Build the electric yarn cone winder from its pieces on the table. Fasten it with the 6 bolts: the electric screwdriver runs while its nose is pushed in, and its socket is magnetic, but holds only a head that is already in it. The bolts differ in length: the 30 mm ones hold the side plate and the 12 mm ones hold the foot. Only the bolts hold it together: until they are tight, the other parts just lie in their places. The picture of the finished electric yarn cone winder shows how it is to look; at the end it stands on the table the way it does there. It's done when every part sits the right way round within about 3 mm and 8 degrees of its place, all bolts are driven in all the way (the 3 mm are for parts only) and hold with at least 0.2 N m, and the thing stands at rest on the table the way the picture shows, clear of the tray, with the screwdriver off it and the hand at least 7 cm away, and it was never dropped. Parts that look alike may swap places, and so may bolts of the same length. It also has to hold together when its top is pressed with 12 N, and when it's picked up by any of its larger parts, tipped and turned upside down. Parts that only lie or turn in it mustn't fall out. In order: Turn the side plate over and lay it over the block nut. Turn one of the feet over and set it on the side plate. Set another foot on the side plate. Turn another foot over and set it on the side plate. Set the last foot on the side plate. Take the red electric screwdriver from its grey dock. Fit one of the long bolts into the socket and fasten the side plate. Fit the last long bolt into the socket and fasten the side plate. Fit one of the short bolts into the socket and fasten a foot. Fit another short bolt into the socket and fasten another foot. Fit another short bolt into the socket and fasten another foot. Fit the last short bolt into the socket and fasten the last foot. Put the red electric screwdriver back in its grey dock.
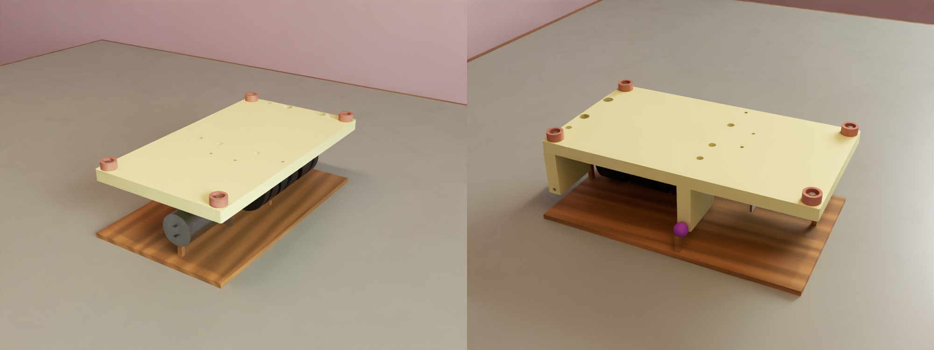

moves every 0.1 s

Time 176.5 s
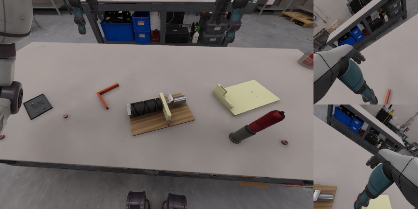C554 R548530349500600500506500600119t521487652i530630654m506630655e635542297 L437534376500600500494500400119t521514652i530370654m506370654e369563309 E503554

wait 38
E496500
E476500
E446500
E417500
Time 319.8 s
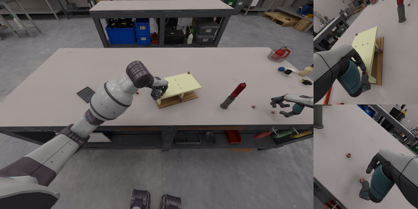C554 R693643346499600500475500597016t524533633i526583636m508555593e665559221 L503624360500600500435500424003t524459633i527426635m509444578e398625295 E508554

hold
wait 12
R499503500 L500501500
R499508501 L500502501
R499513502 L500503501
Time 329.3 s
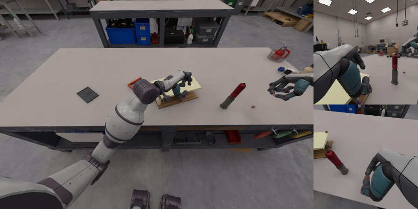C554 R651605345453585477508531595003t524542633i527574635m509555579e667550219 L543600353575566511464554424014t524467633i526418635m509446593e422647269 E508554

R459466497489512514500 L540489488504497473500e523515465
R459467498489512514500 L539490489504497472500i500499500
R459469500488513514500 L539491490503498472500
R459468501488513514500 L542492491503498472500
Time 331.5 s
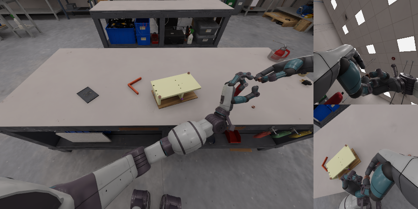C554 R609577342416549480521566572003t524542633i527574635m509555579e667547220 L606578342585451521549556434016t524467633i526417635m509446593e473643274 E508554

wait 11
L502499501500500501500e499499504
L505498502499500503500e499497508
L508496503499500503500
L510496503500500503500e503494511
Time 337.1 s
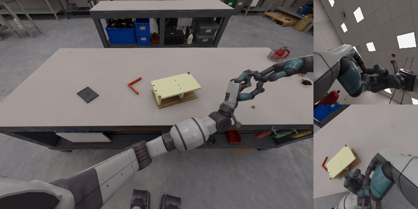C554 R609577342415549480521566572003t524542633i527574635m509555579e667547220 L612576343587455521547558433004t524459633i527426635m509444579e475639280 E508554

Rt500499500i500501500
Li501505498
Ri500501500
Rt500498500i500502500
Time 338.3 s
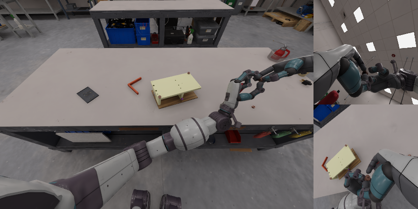C554 R609577342416549480521566572015t524533633i526583635m509554592e667547220 L612576343587455521547558433004t524459633i527426635m509444579e475639280 E508554

Rm500500501
R504498502
R509495503
R519492506501499500500 L496503499e493500505
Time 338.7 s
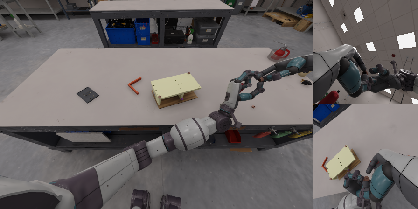C554 R611576343415549480521566572015t524533633i526583635m509554593e667547221 L612576343587455521547558433004t524459633i527426635m509444579e475639280 E508554

R529491507502496499500 L489505498e484499511
R531501508506491497500 L479501493500499500500e474501512
R526516508511484494500 L471492486500497500500e468502510
R521527507514480493500 L468490477500494500500e469505502
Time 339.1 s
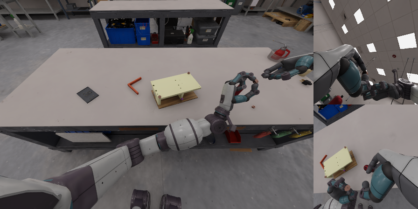C554 R623579346422556473512556582015t524533633i526583635m509554593e666549224 L602575340586455524548558434004t524459633i527426635m509444579e466640284 E508554

R521528506515479493500 L470492473500491500500
R521528506514480493500 L479500476500492500500e486512481
R521529507514480492500 L487506483501495499500
R520528508514480492500 L494506493501498499500
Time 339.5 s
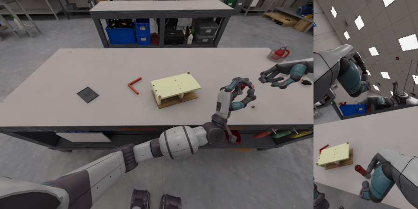C554 R632591348437570465492538592015t524533633i526583635m509554593e665554230 L594576332584455532554558439004t524459633i527426635m509444579e458644279 E508554

R519529508514479492500
R519527507514479493500
R519525506515479493500 L501500499
R519526505515480493500
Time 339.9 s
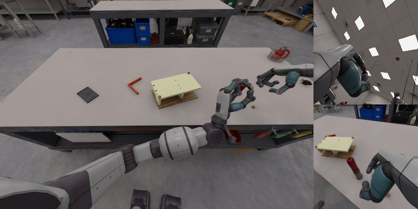C554 R641602351455582465468521592015t524533633i526583635m509554593e663559235 L594576332583455532554558440004t524459633i527426635m509444579e458644278 E508554

R519528505514480492500
R520529505514480492500e496509511
R520529506514479492500
R520528505514479492500
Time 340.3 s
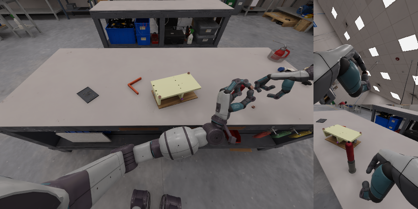C554 R650615353473592472444509582015t524533633i526583635m509554593e662564239 L594576332583455532554558440004t524459633i527426635m509444579e458644278 E508554

R518528505514479493500
R519528505514479493500
R520529505514479492500
R521529505514480492500
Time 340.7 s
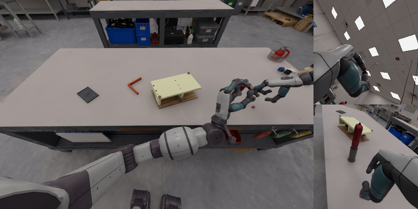C554 R659626356489598486423501564015t524533633i526583635m509554593e659569243 L594576332583455532554558439004t524459633i527426635m509444579e458644278 E508554

R521529505514480492500
R517532504511483493500e495509508
R512536503508487495500 Lt501496499
R507531502505493497500
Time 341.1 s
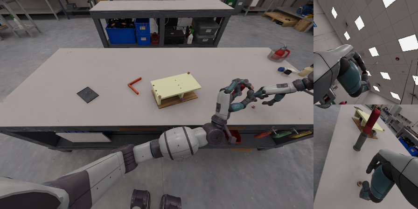C554 R665640358498600499411499545015t524533633i526583635m509554593e657573246 L594576331583455532554558439004t524459633i527426635m509444579e458644278 E508554

R502523501
R500510500
hold
hold
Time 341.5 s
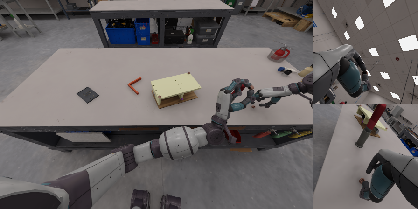C554 R666644358499600500411499545015t524533633i526583635m509554593e656576247 L594576331583455532554558440004t524459633i527426635m509444579e458644278 E508554

hold
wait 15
R500501500
R500505499
R500510499
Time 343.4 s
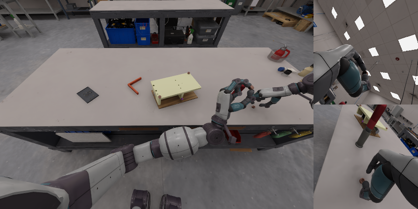C554 R666644358499600500411499545015t524533633i526583635m509554593e656576247 L594576331583455532554558440004t524459633i527426635m509444579e458644278 E508554

R500514499
R500515500
R500513500
R500509500
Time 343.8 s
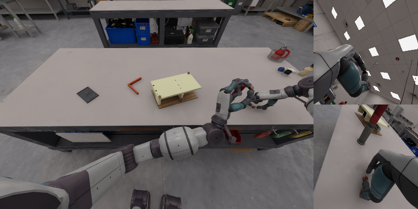C554 R665650358499600500411499545015t524533633i526583635m509554593e655578247 L594576331583455532554558439004t524459633i527426635m509444579e458644278 E508554

R500505500
hold
hold
Rt500501500i500499500
Rt500505500i500496500
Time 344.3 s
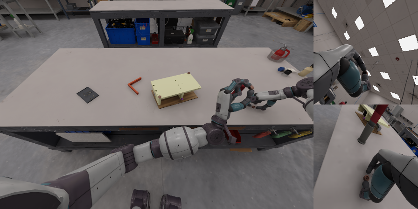C554 R665651358499600500411499545015t524533633i526583635m509554593e654579248 L594576331583455532554558440004t524459633i527426635m509444579e458644278 E508554

Rt500508500i501492500
Rt500510500i501490501
Rt500499500i500501500
Rt500500499i500500499m500500497
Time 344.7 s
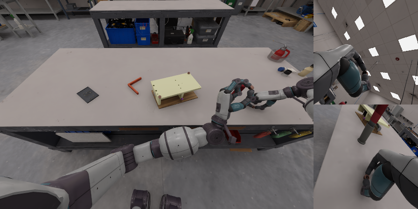C554 R666651358499600500411499545006t524539633i526577635m509554592e654579248 L594576331583455532554558440004t524459633i527426635m509444579e458644278 E508554

Rt501501498i500499498m500499496
Rt501503498i501496499
Rt501503499m500500496
Rt500503499i500497499m500500496
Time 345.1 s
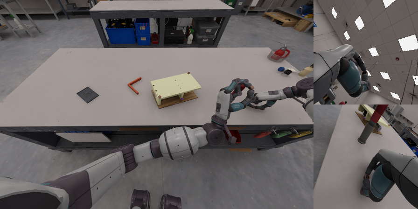C554 R666651358499600500411499545004t525540632i527576634m509554587e654579247 L594576331583455532554558440004t524459633i527426635m509444579e458644278 E508554

Rm500500496
Rt500504499i500497499m500500496
Rm500500496
Rm500500496
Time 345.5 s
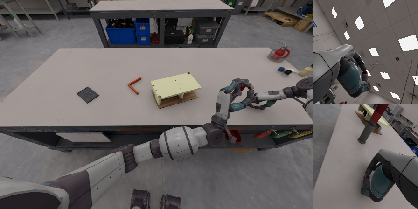C554 R665651358499600500411499545003t524541632i527575634m509554582e654579247 L594576331583455532554558440004t524459633i527426635m509444579e458644278 E508554

Ri500496499m500501497
Rm500501498
Rm500502498
Ri501496499
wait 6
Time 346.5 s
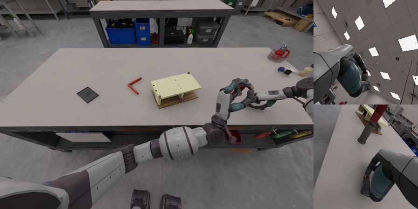C554 R665651358499600500411499545004t524541632i527575635m509556579e654579248 L594576331583455532554558440004t524459633i527426635m509444579e458644278 E508554

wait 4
Lt500495498
hold
hold
Lt501495498
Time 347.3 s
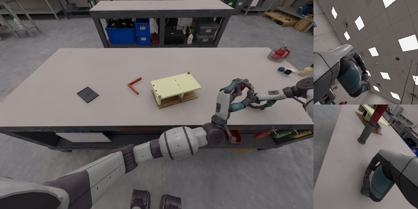C554 R665651358499600500411499545004t524541632i527575635m509556579e654579248 L594576331583455532554558440004t524459633i527426635m509444579e458644278 E508554

hold
hold
hold
hold
Rt501504499
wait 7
Ri500496498
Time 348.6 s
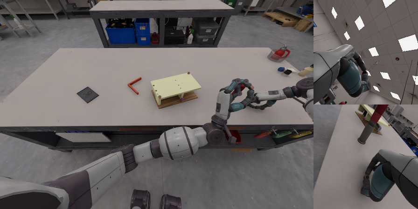C554 R666651358499600500411499545004t524541633i527575635m509556579e654579248 L594576331583455532554558440004t524459633i527426635m509444579e458644278 E508554

hold
hold
hold
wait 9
R500497500 L498500502500500501500
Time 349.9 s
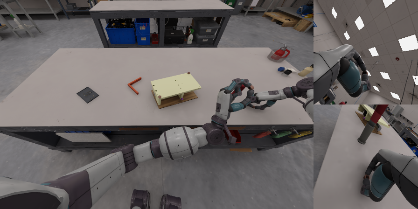C554 R665651358499600500411499545004t524541633i527575634m509556579e654579248 L594576331583455532554558439004t524459633i527426635m509444579e458644278 E508554

R500491500 L495499505500501503500
R498481501 L490498509500503505500
R495470502e506486497 L485497512500504506500
R485466508499501498500 L481497516500505507500
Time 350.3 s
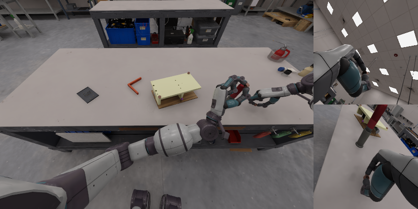C554 R664643359500600500411500545004t525541633i527575634m509556579e656576246 L590576335588461528548562437004t524459633i527426635m509444579e452644280 E508554

R469472517497502496500 L481496518501505508500
R457482524496504494500 L481496519501505509500
R453485528496504493500 L481496519500505509500
R453487527496505493500e494498520 L480497518500506509500
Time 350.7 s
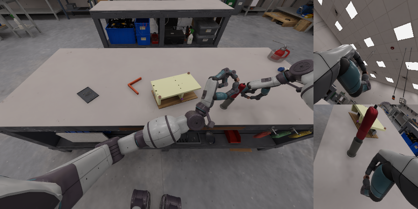C554 R648635368508600494413510549004t525541633i527575634m509556579e655574250 L583575342594472521535567435004t524459633i527426635m509444579e440641285 E508554

R451487526497504494500 L480495516500506509500e467489517
R451486525497504494500 L480494516500505509500
R450485525498504496500 L480495517500505509500
R451485522499505498500 L481496517501505508500
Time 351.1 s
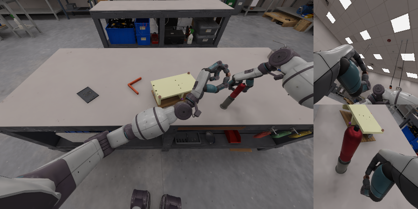C554 R629629378515598490418518554004t525541633i527575634m509556579e651573260 L575573349598483514522571433004t524459633i527426635m509444579e428637291 E508554

R450486518500504499500 L481496517501506508500
R448485514501503501500e492501515 L483496516500506509500
R447485510502503502500 L482496516500505509500
R448486507503504504500 L483497515501504508500
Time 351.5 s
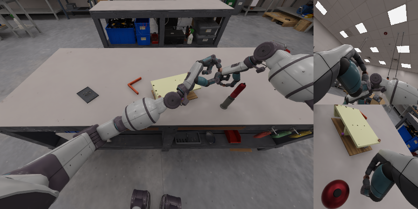C554 R608623383514599490421517558004t525541633i527575634m509556579e648574267 L568572355600495507508573432004t524459633i527426635m509444579e417630298 E508554

R448486505504504505500 L484497514501504508500
R448487504505503506500t500504499 L486498514500505508500e476478516
R448487501505502506500 L486497515500505508500
R449488500505503507500e496505503 L485499515501504507500
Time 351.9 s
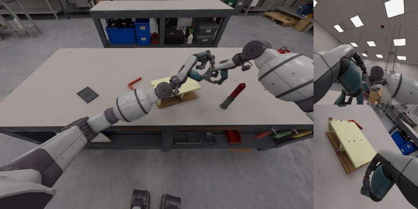C554 R586618385506600496422507563004t524541633i527575634m509556579e645577269 L563571360600505500496574432004t524459633i527426635m509444579e407622304 E508554

R450491500504503507500i501495498 L486500513501504507500
R460502501504502506500 L488501511501504507500e494500497
R475518502 L488499511501504507500e504511490
R491526502501501502500 L488502511501503507500
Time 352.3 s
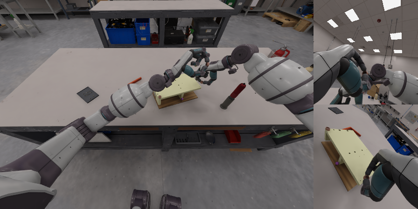C554 R572620386500600500424500565004t524541633i527574634m509556579e643581271 L557572365599515495485574434004t524459633i527426635m509444579e405622303 E508554

R498521501 L488501511501503507500
R499511500 L487500511501504507500
R499505500 L487501510501504507500
L486501511502504507500
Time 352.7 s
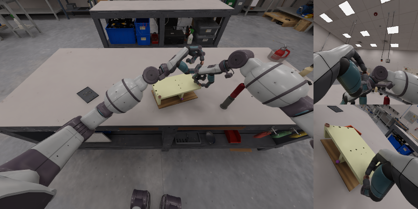C554 R572625386499600500424499565004t524541633i527574634m509556579e642583270 L552573369596525490475573436004t524459633i527426635m509444579e403620303 E508554

L485502512502504507500
L485503511502504507500
L486503510502504508500
L485503510502504508500
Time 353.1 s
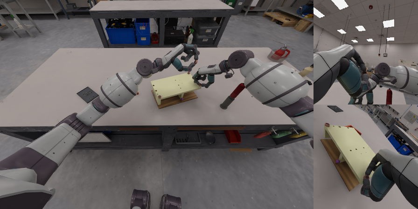C554 R572625386499600500424499565004t524541633i527574634m509556579e642583270 L546574373593535486464572440004t524459633i527426635m509444579e400617306 E508554

L485505511502505509500
L484507512503505510500
L483506513504505510500
Rt501505498 L482507512504505510500
